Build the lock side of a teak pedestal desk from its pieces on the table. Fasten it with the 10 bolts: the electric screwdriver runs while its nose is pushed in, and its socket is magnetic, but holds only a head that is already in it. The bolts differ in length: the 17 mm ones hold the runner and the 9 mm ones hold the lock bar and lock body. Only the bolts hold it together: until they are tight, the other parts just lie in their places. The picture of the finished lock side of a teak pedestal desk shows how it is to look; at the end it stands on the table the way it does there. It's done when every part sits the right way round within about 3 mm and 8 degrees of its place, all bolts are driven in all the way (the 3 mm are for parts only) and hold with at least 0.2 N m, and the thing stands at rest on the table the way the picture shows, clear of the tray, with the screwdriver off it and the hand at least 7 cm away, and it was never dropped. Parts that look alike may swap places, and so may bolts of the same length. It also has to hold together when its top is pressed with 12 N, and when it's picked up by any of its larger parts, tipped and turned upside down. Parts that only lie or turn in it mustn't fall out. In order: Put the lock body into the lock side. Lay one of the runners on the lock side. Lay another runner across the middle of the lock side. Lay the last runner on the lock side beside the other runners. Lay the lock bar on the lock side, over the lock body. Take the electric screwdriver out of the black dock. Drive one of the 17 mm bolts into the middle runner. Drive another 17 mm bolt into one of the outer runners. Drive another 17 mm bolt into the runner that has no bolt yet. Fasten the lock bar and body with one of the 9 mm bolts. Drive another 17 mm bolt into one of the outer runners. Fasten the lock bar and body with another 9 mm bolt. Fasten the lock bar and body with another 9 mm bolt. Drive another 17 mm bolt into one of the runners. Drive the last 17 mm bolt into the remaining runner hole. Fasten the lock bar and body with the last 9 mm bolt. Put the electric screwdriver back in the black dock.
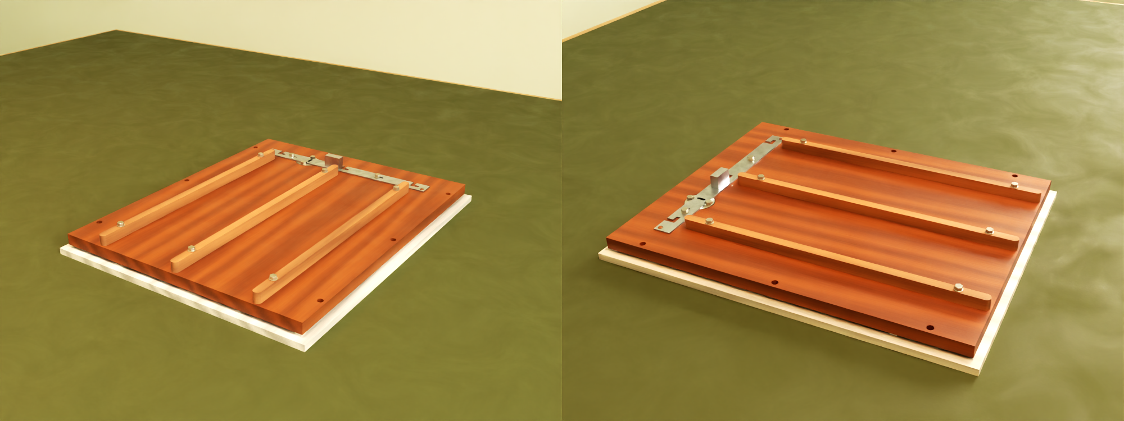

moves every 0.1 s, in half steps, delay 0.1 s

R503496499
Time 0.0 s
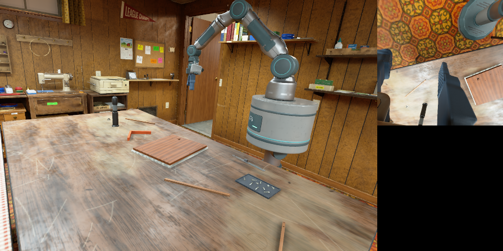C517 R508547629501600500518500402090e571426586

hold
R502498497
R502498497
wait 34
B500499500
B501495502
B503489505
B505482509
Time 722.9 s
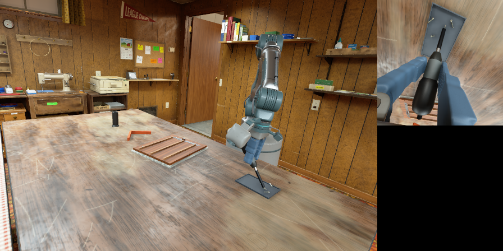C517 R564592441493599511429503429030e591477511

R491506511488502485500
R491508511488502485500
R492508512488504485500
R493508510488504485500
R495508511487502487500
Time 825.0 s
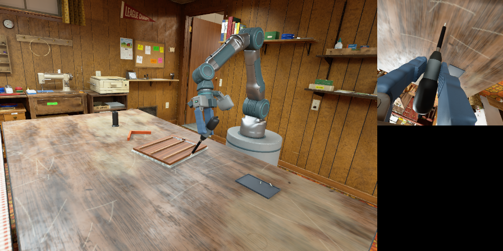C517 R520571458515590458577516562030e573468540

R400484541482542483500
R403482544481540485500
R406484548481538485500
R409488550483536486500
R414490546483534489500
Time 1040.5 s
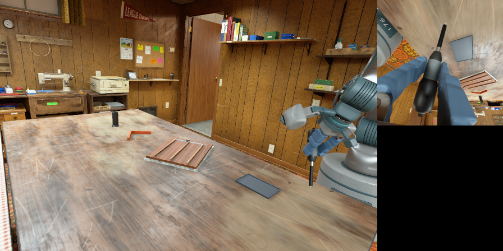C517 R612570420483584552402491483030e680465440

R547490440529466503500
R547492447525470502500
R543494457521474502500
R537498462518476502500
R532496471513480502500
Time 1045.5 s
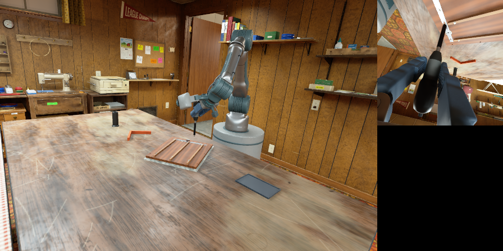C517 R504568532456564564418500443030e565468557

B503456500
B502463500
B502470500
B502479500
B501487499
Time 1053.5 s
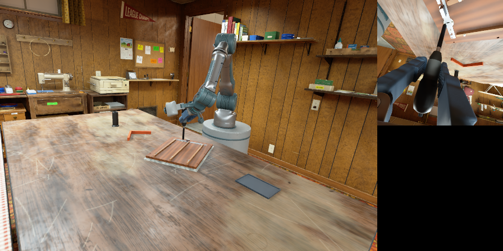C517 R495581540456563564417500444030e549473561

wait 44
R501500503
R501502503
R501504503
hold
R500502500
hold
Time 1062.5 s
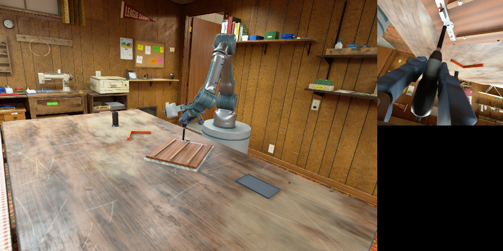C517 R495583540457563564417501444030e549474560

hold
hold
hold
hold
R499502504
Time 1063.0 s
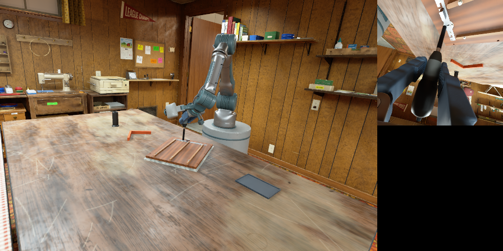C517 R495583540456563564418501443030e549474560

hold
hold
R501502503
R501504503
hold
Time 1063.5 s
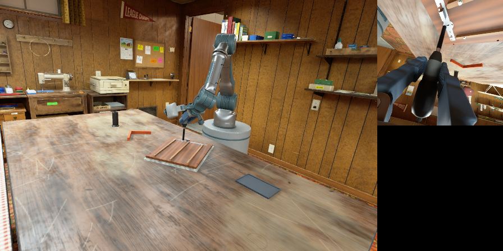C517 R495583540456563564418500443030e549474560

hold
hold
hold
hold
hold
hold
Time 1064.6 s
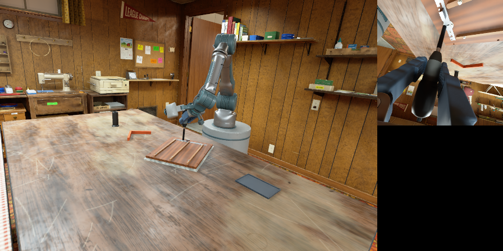C517 R495582540456563564417500444030e549474560

R498488503
R498484503
R501484503
R502484501
R502488501
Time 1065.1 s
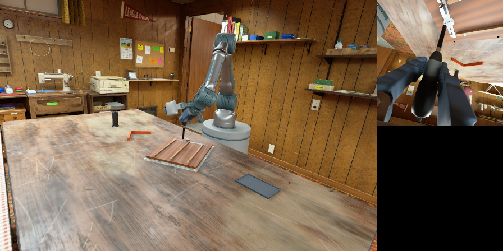C517 R495579540456563564417500443030e550473562

R500490500
hold
hold
hold
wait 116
R501490503
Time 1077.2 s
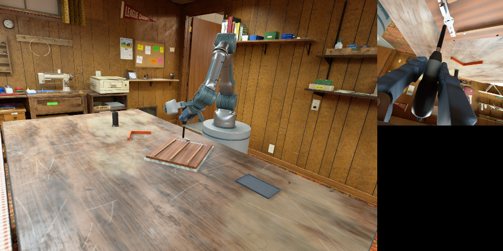C517 R495579540456563564417500444030e550472562

R502472504
R501452506
R496434507
R484426513
R460426524
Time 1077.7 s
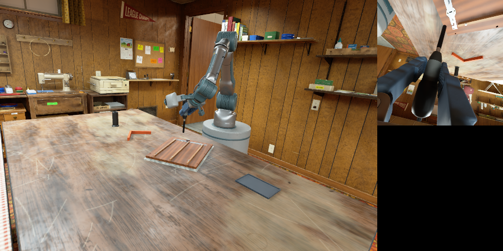C517 R493567541456564563418500443030e552468569

R437434537
R418452546
R409472550
R406488550500500500500
R404496549
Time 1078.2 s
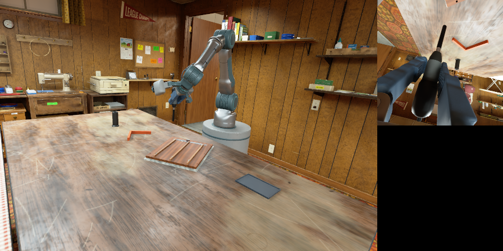C517 R473557552457564564417500444030e547466577

R406498550
R409498550501500503500
R410500548
R407500546
R404500546500500500500
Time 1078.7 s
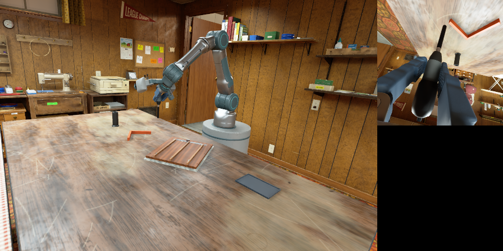C517 R447558565458564564417500445030e537469579

R401498547
R401498547
R404498546
R411496546
R419494545
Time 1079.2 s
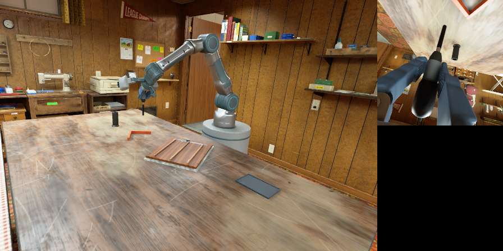C517 R425558577459565564416501445030e524474581

R424494541
R429496537500500500500
R442500533
R452500528
R461496519
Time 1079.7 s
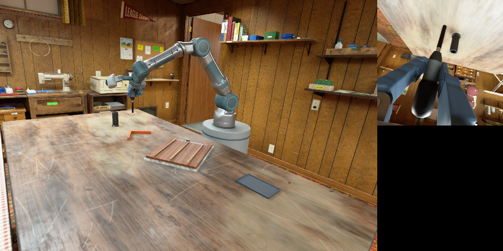C517 R408558586459565564416501446030e514479583

R468496512
R477496506
R487496506
hold
hold
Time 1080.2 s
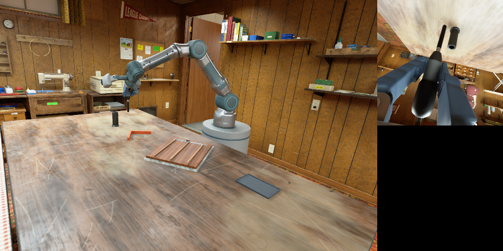C517 R402558589459565564416501445030e510482583

R503496499
hold
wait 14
R500494500
R491494506
R478496514
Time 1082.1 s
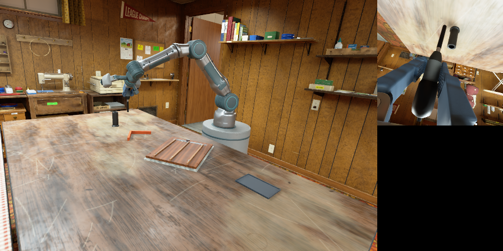C517 R400558589459565564416501445030e509482584

R467498521
R457498524
R452496528
R449496529
R448494530
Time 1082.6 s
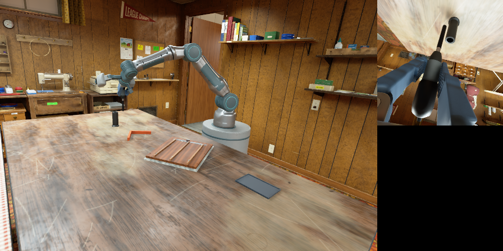C517 R389558596459565564416501446030e502488585

R451496530
R457498529501500503500
R464498524
R471500519
R477504513
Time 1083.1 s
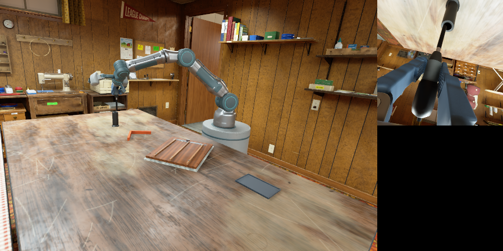C517 R378559602459565564416500446030e494496588

R487506506
R496506502
hold
hold
hold
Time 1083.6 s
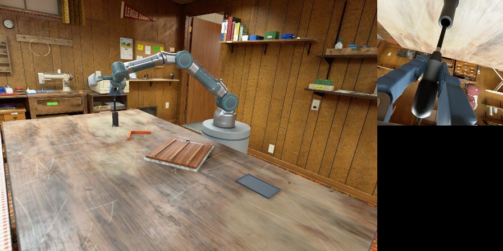C517 R376561603458564564416500446030e492498588

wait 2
R503496499
R503500499
R503504499
R503504499
R504504501
R504504501
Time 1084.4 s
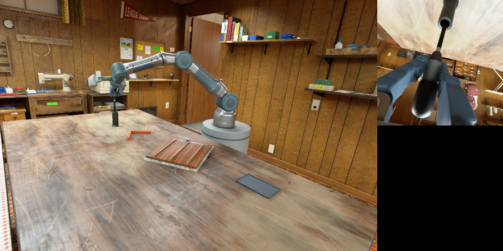C517 R376562603458564564416500446030e492498588

R504506501
R503506499
R503508499
R503508499
R504508498
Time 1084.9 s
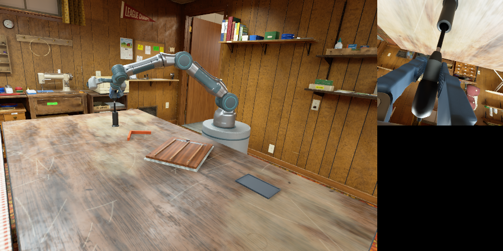C517 R375566603458564564416500446030e491499587

R504508498
R506508499
R504508501
R504508501
R503508499
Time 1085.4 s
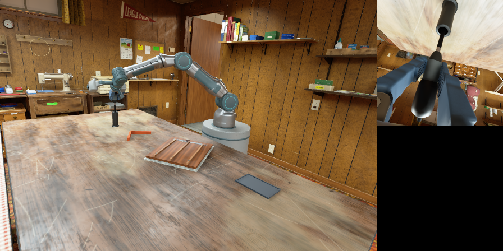C517 R376569603459564564416500446030e491500587

R503506499
R503506499
R504506501
R504508501
R504506501
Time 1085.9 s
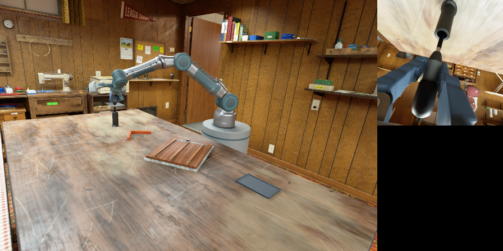C517 R376572603458564564416500446030e490501587

R504508501
R504508501
R504508501
R503508499
R503506499
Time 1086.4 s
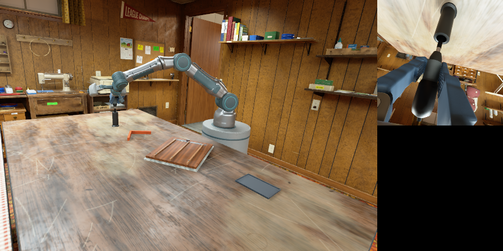C517 R376575603458564564416500446030e490502587

R503506499
R503506499
R503506499
R504506501
R506506499
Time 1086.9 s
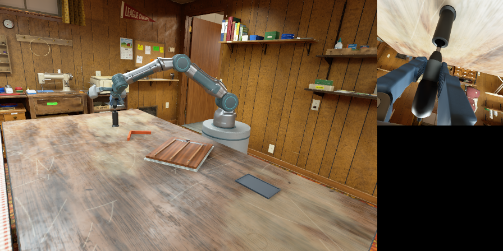C517 R376578603458564564416500446030e489503587

R506508499
R503508499
R503508499
R502506501
R503506499
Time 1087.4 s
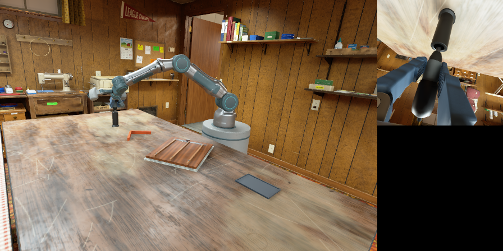C517 R376581603458564564416500446030e488504587

R503508499
R503508499
R503508499
R503508499
R503508499
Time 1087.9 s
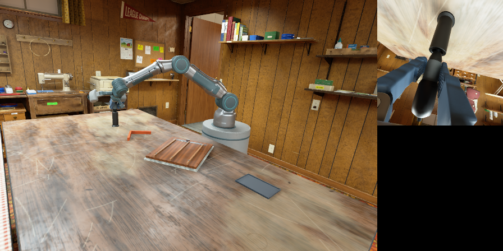C517 R376584603459564564416500446030e487505586

R504504498
R504500498
R503500499
R502502501
R502502501
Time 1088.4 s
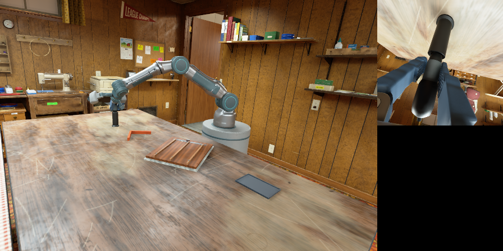C517 R376586603459564564416500446030e487506586

R502504501
R502504501
R500504500
R500496500
hold
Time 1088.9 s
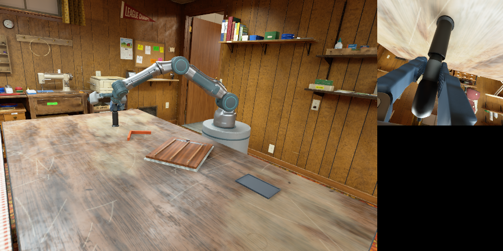C517 R376586603459564565416501446030e487506586

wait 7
R499498502499500502515
R499498502499500502503
R497500501500498500510
R498500499
R499500497502500501518
R498496496
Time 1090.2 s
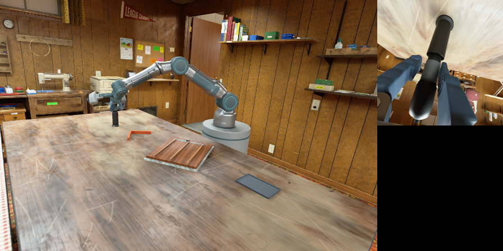C517 R375587603459565564416501445050e486507586

R497496498
R499496497
hold
R503496499
hold
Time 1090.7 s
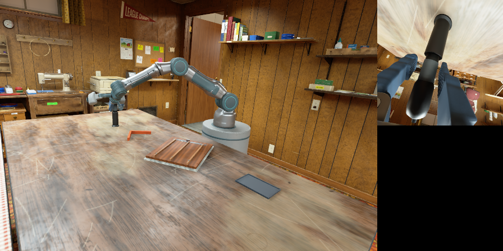C517 R374587603459564565416501446050e486508586

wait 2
R505496496
R511496488
R518496476
R526494465
R529492460
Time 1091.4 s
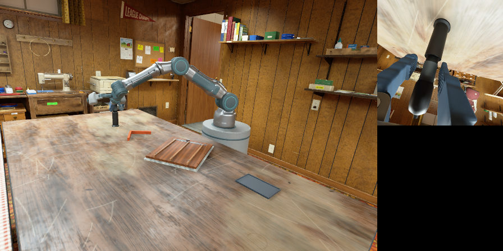C517 R377586598458564564416501445050e487506583

R532488456
R531486458
R527486463
R524488471
R520488477
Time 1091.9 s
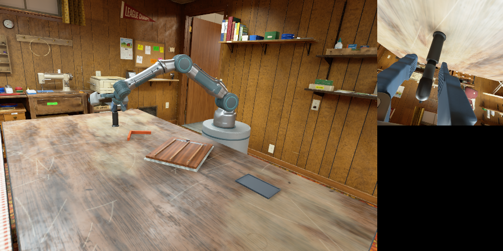C517 R384584588458564565416501445050e491503579

R518490481
R516492484
R511494488
hold
hold
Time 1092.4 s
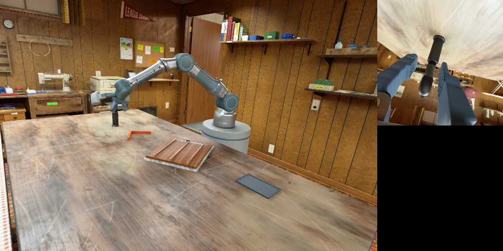C517 R386583585458564565416501445050e493502577

hold
hold
hold
hold
hold
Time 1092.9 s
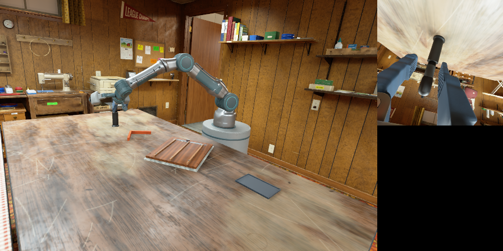C517 R386583585459564565416501446050e493502577

hold
hold
hold
hold
hold
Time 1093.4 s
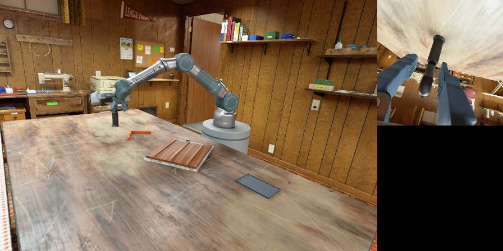C517 R386583585459564565416501446050e493502577

done
